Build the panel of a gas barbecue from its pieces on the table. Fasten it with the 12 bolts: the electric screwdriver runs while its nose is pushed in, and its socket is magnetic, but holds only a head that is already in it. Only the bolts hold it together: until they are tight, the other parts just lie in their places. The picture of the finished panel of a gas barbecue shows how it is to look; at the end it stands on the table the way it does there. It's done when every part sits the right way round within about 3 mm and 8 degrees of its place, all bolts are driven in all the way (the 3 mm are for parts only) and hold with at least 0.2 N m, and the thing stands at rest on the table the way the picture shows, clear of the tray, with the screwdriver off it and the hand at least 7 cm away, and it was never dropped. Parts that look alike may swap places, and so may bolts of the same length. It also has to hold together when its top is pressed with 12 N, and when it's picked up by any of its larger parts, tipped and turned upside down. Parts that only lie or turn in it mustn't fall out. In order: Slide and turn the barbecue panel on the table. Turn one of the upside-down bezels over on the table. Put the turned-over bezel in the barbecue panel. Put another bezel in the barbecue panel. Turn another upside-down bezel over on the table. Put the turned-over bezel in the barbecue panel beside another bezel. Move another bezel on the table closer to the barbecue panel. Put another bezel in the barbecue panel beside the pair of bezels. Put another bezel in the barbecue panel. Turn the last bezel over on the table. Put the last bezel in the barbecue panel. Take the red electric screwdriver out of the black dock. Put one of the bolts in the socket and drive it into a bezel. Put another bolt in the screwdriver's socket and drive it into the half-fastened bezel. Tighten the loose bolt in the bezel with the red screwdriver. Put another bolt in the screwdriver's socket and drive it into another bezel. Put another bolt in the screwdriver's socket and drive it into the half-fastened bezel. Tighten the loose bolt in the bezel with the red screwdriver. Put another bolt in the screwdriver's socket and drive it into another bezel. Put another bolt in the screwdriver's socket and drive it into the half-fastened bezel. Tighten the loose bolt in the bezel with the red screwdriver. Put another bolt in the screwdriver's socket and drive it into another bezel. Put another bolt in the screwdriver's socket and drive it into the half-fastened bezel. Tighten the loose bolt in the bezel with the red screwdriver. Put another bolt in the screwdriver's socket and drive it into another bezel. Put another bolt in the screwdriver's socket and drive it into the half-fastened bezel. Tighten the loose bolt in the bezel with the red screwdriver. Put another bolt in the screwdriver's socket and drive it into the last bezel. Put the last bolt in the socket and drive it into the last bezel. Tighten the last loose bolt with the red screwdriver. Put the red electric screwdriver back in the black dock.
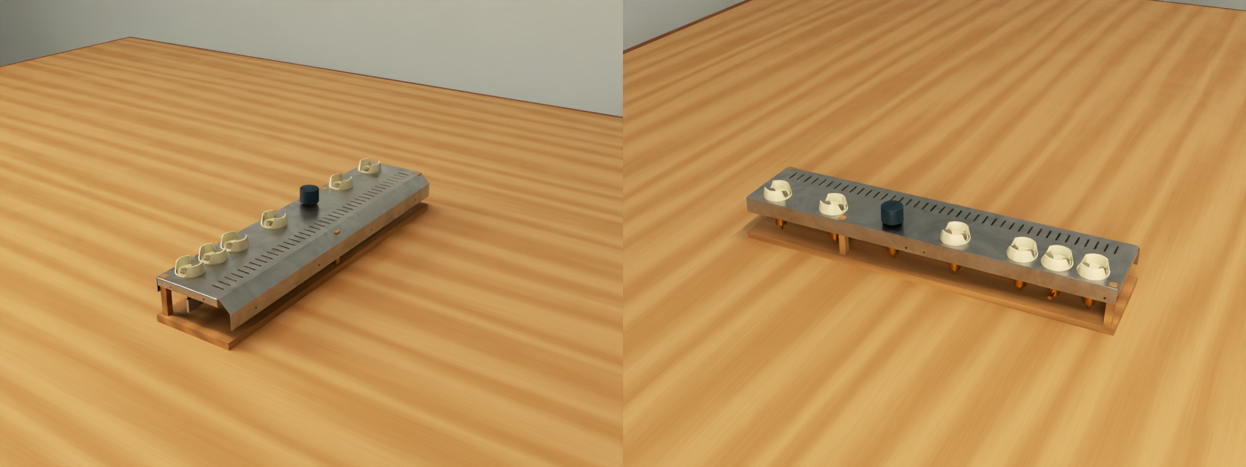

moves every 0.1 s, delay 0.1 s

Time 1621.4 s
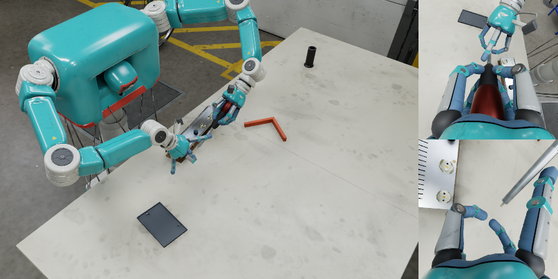C544 R489753489554579529547501412009t500489611i594500611m500511611r405500610e402703432 L512728508443562447426433501022t500519621i518500622m500483622r482500621e530668603

Lt499478486i470505479m496529479r533505476
Lt499478486i470505479m496529479r533505476
Lt499478486i470505479m496529479r533505476
Lt499478486i470505479m496529479r533505476
Lt499478486i470505479m496529479r533505476
Lt499478486i470505479m496529479r533505476
Lt499478486i470505479m496529479r533505476
Lt499478486i470505479m496530479r533505476
Lt499478486i470505479m496530479r533505476
Lt499478486i470505479m496530479r533505476
Lt499478486i470505479m496530479r533505476
Lt499478486i470505479m496530479r533505476
Lt499478486i470505479m496530479r533505476
Lt499478486i470505479m496530479r533505476
Lt499478486i470505479m496530479r533505476
Lt499478486i470505479m496530479r533505476
Lt499478486i470505479m496530479r533505476
Li470505479m496530479r533505477
Li470505479m496530479r533505477
Lt499478486i470505479m496530479r533505476
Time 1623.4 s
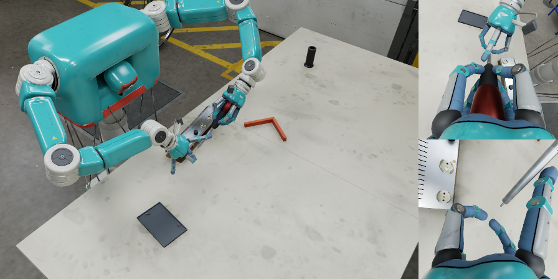C544 R489753489554579529547501412009t500489611i594500611m500511611r405500610e402703432 L512728508443562447426433501022t500519621i518500622m500483622r482500621e530668603

Lt499478486i470505479m496530479r533505476
Li470505479m496530479r533505477
Li470505479m496530479r533505477
Lt499478486i470505479m496530479r533505476
Lt499478486i470505479m496530479r533505476
Li470505479m496530479r533505477
Li470505479m496530479r533505477
Lt499478486i470505478m496530478r533505476
Lt499478486i470505478m496530478r533505476
Li470505479m496530479r533505477
Li470505479m496530479r533505477
Li470505479m496530479r533505477
Lt499478486i470505478m496530478r533505476
Lt499478486i470505478m496530478r533505476
